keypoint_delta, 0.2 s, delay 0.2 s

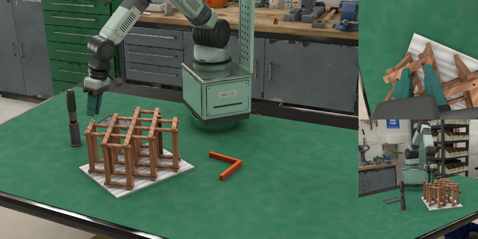R -320 683 1677, -21 97 -7, 35 14 93, 21. Camera 896, -1 40 92, 100 3 0

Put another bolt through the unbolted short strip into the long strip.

R476500604542504484562502484
